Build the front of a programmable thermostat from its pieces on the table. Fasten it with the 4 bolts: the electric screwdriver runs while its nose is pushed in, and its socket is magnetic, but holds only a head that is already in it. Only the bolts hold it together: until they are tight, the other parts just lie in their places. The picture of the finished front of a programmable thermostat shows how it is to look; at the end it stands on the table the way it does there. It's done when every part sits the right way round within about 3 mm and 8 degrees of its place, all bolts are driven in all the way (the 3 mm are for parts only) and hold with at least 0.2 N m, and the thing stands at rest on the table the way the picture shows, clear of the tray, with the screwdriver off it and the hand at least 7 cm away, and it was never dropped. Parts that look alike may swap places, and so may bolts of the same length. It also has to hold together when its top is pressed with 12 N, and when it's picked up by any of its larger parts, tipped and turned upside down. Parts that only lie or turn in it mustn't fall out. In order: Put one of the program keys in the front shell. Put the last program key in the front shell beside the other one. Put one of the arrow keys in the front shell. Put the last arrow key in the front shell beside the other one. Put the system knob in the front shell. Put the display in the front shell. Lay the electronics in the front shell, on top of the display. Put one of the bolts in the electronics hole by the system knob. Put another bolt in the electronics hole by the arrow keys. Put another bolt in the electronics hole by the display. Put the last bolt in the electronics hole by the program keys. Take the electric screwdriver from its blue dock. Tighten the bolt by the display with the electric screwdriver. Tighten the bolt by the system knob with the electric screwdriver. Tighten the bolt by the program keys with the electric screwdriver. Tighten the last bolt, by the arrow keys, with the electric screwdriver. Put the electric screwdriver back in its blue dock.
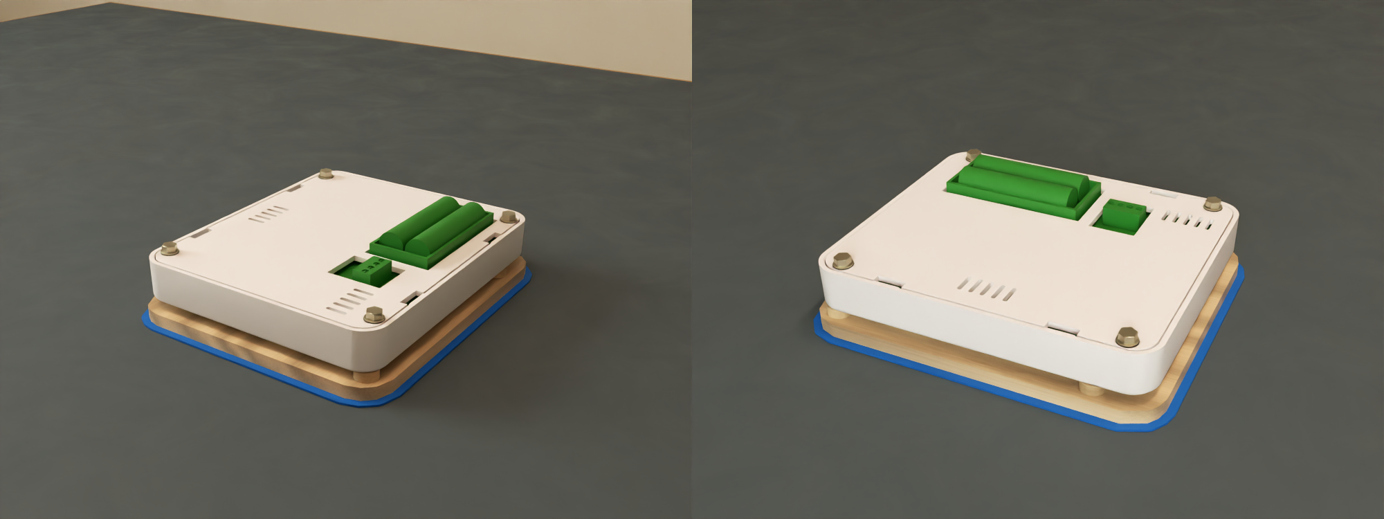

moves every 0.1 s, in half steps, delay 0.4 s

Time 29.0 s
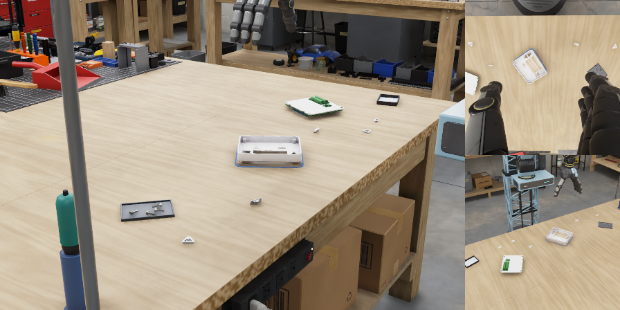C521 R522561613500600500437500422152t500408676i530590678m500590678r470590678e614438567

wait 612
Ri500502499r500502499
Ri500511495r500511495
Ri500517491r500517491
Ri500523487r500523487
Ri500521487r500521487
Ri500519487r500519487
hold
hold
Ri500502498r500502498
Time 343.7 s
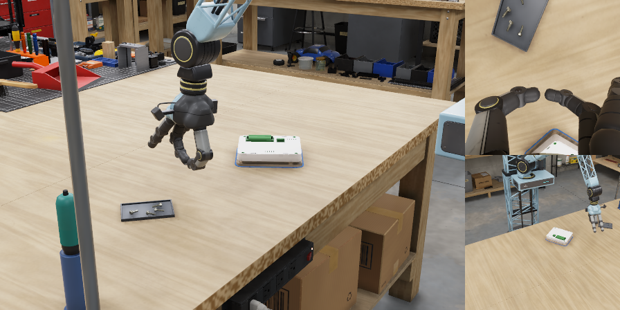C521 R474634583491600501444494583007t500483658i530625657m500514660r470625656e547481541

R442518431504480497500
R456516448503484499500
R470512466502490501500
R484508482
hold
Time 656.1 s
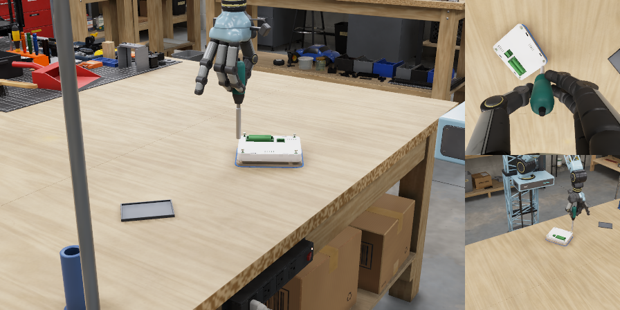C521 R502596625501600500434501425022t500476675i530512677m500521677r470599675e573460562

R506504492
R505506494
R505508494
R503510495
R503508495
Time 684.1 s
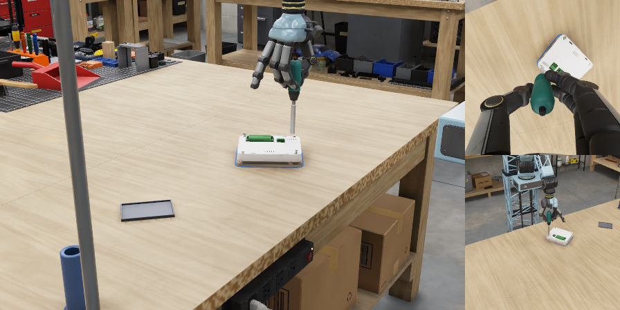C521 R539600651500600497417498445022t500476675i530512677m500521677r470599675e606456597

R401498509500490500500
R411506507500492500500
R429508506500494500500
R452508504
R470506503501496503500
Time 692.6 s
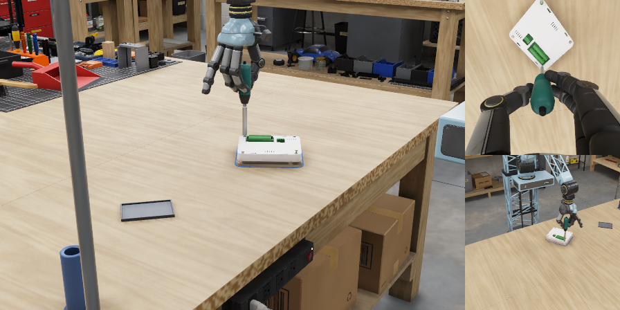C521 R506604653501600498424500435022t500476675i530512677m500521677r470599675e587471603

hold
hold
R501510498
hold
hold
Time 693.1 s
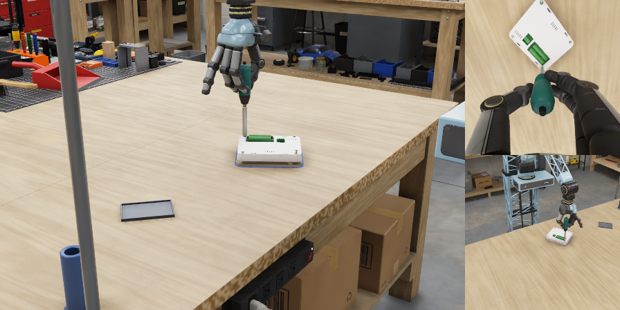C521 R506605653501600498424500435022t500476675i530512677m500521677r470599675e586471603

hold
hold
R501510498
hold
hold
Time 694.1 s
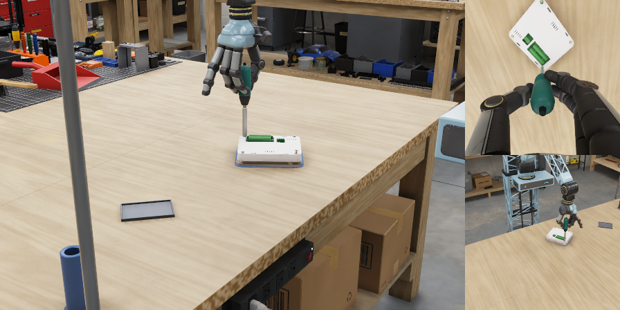C521 R506605653501600498424500435022t500476675i530512677m500521677r470599675e586471603

hold
hold
hold
hold
hold
hold
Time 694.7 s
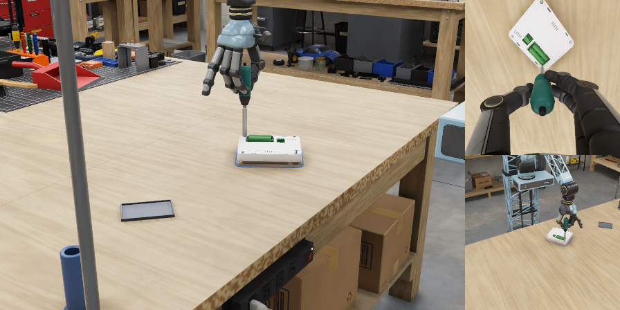C521 R506605653501600498424500435022t500476675i530512677m500521677r470599675e586471603

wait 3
Re510506516
hold
R502512501
Rm500475490
hold
hold
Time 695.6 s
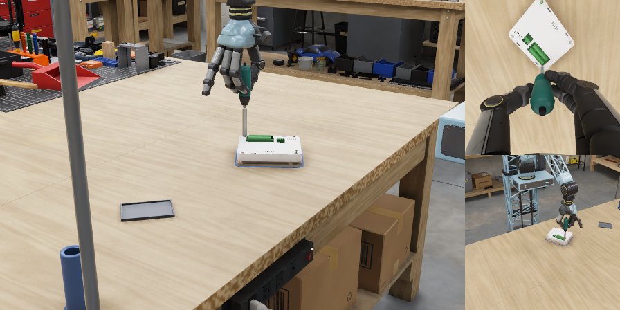C521 R506605653501600498424500435022t500476675i530512677m500521677r470599675e587471604

hold
hold
hold
hold
hold
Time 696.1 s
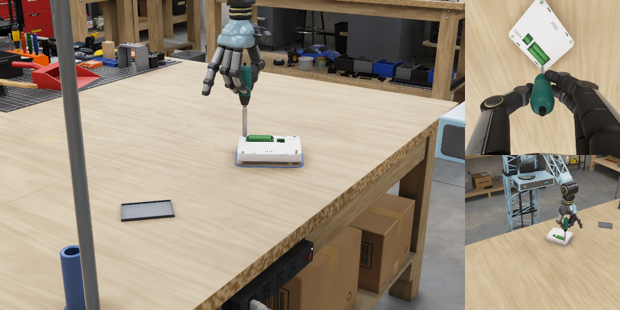C521 R506605653501600498424500435022t500476675i530512677m500521677r470599675e588472605

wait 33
R501510498
R501508498
R503502499
R503494499
R504484495t500527488
R509472491
R521458479
R538452462500498500500
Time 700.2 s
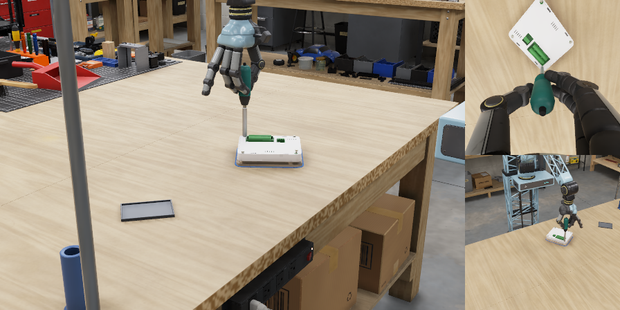C521 R506605653502600498424500435022t500476675i530512677m500521677r470599675e588471605

R552460447
R565472433500498500500
R573484424500498500500
R578494419
R575500425498498499500
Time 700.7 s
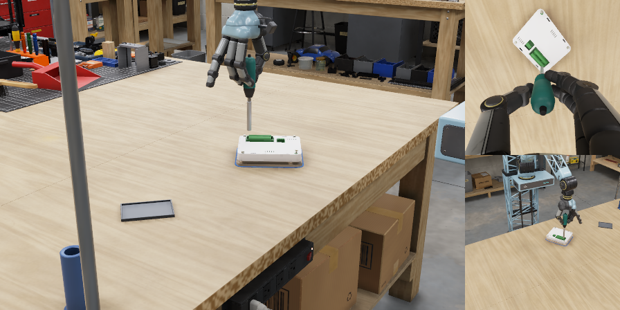C521 R511598649501600498424500435022t500476675i530512677m500521677r470599675e593465600

R569506433499496497500
R554508446
R536508462
R520504476498500499500
R509502491
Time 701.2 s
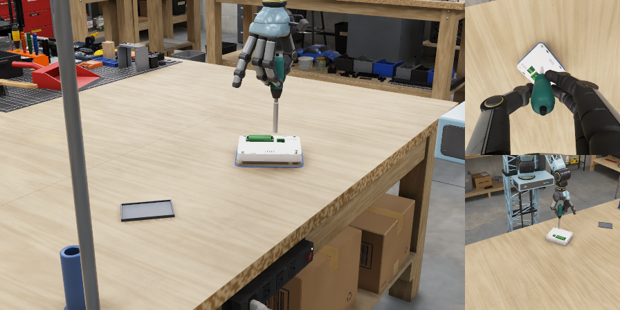C521 R528594631500600499425499433022t500476675i530512677m500521677r470599675e605451588

hold
hold
hold
hold
hold
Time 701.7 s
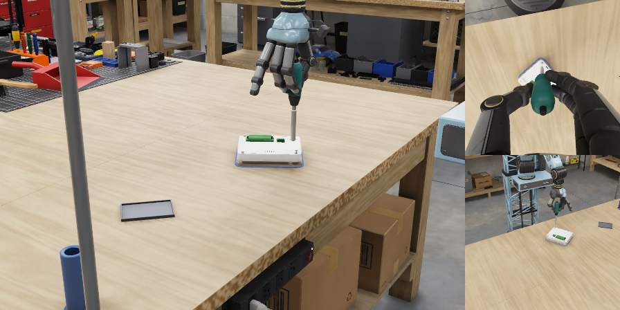C521 R537596622501600499426500432022t500476675i530512677m500521677r470599675e609447582

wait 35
R504500497
R505506494
R508512493497500501500
R511518492
R510518494
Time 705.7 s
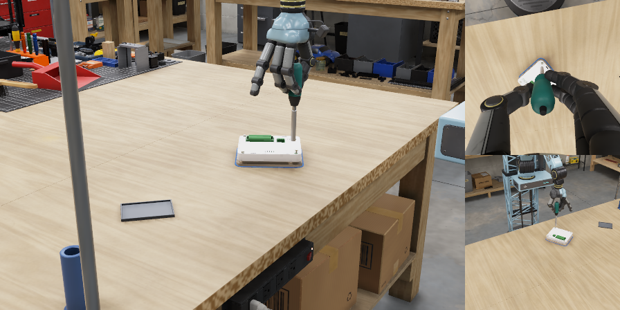C521 R537596622501600498426500432022t500476675i530512677m500521677r470599675e609447583

R506514496
R501506498
R500502500
hold
hold
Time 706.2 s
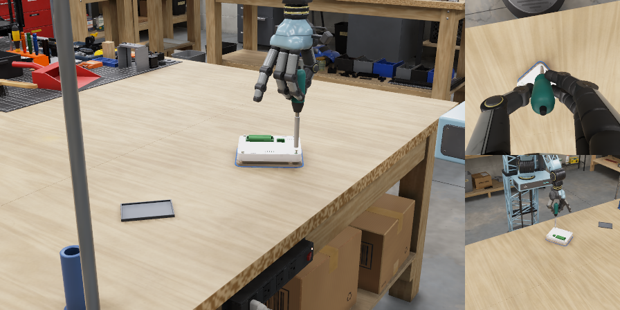C521 R539600620501600497426498432022t500476675i530512677m500521677r470599675e609447584

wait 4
R500504500
R500508500
R500510500
R502510501
hold
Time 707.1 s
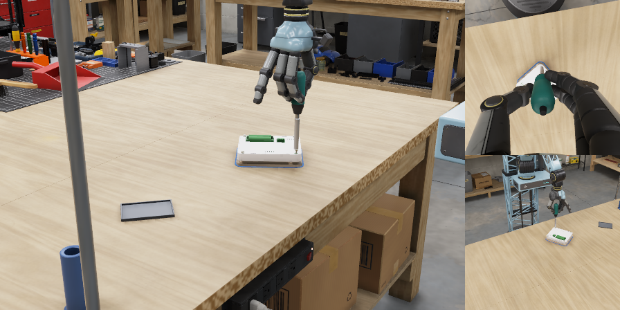C521 R539601620501600497426498432022t500476675i530512677m500521677r470599675e609448584

hold
hold
hold
R500504500
R500506500
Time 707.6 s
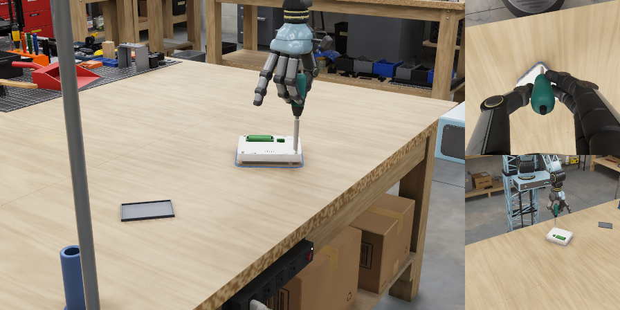C521 R539603620501600497426498432022t500476675i530512677m500521677r470599675e608448585

hold
R500506500
R501506498
hold
R500506500
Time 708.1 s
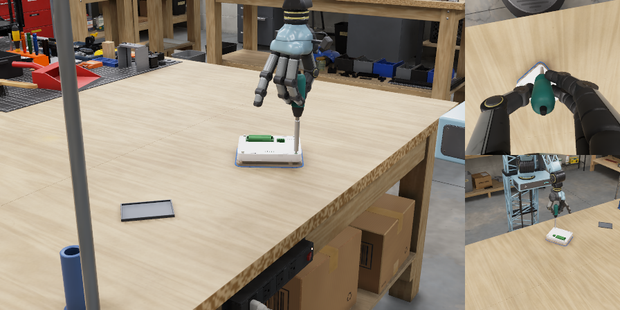C521 R539603620501600497426498432022t500476675i530512677m500521677r470599675e608449585

R500506500t500526489
R500508500
hold
hold
hold
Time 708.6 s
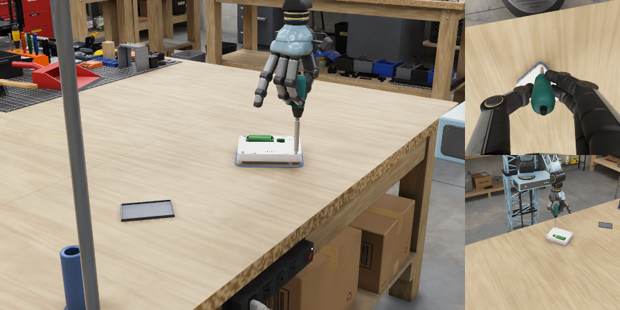C521 R539603620501600497426499432022t500476674i530512677m500521677r470599675e607449585

R500506500
R500508500
hold
hold
hold
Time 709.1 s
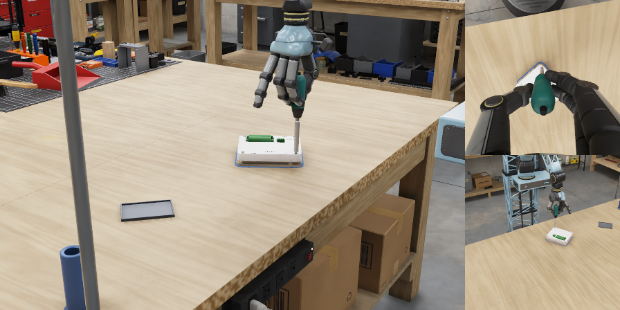C521 R539604620501600497426499432022t500476675i530512677m500521677r470599675e607449585

hold
R500508500
hold
hold
R501506498
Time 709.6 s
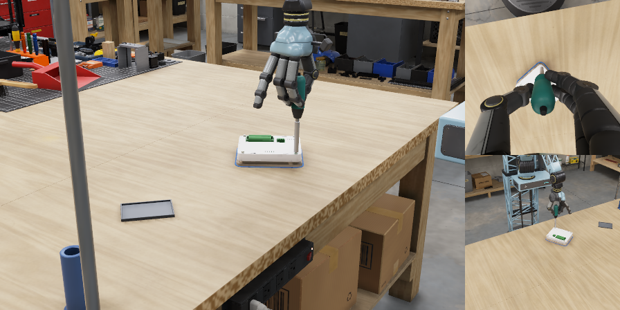C521 R539604620501600497426499432022t500476675i530512677m500521677r470599675e607449586

hold
hold
R500508500
hold
hold
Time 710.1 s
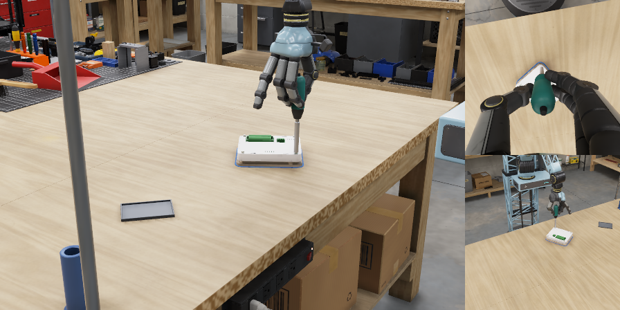C521 R539604620501600497426499432022t500476675i530512677m500521677r470599675e607449586

hold
hold
R502508501
hold
hold
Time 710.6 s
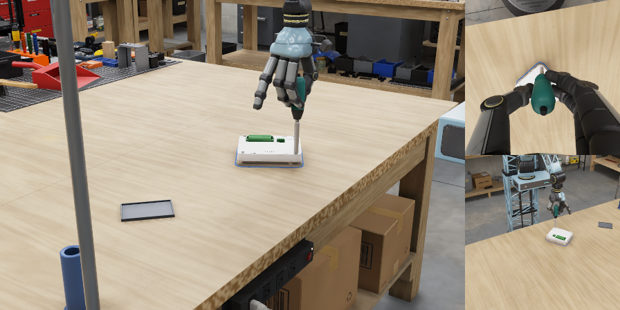C521 R539605620501600497426499432022t500476675i530512677m500521677r470599675e607449586

R501506498
R501508498
hold
hold
hold
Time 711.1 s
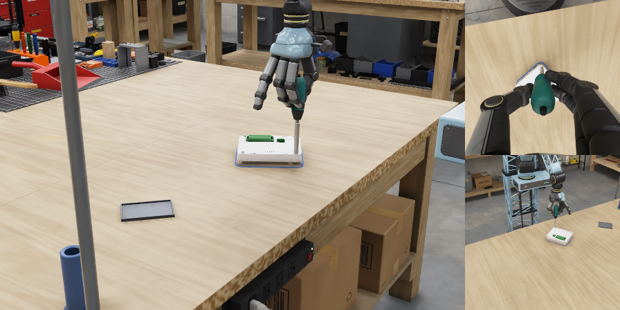C521 R539605620501600497426499432022t500476675i530512677m500521677r470599675e607449586

hold
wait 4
Re502506514
Rm500475489
hold
hold
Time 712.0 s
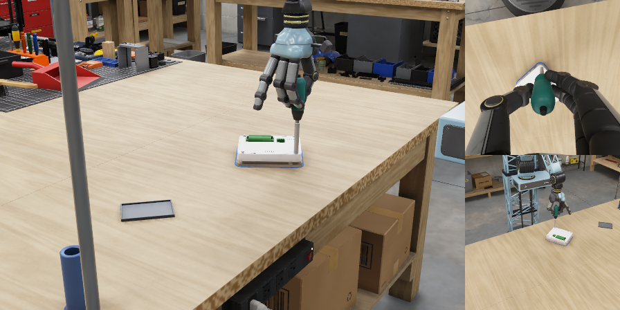C521 R539605620501600497426499432022t500476675i530512677m500521677r470599675e607449586

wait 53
R500504500
R501498498
R503490499
R498480495i500478489
R492468489500498500500
R481456474500494500500
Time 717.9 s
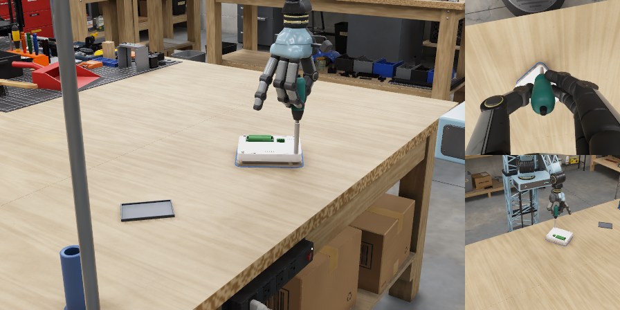C521 R539605620501600497426499432022t500476675i530512677m500521677r470599675e607450587

R472454456500490500500
R459458437498488499500
R448462423498484499500
R443472414500482500500
R441478408500482500500
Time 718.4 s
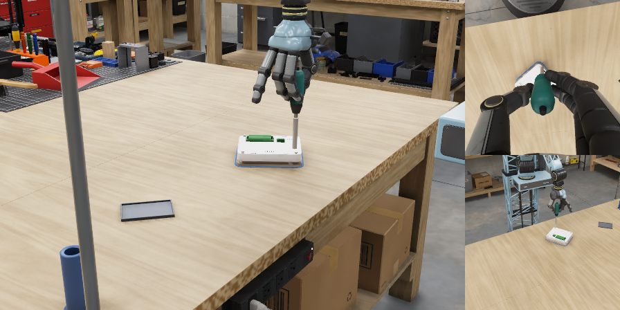C521 R537599617501600497427499431022t500476675i530512677m500521677r470599675e609447583

R441480406500484500500
R438482407498484499500
R437484408498482499500
R437484408500482500500
R440484407500484500500
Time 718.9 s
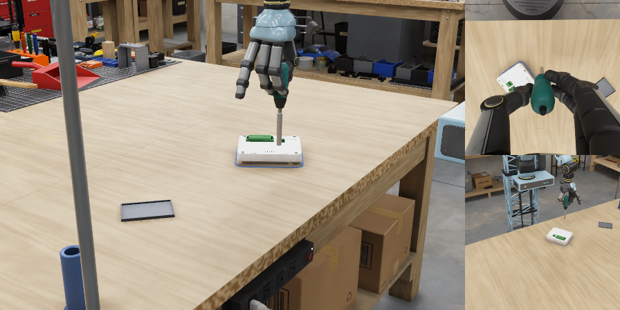C521 R524591598501600497437499422022t500476675i530512677m500521677r470599675e606445575

R441486406499484502500
R440488407497484501500
R440488407499484502500
R441490408500484500500
R441490406500484500500
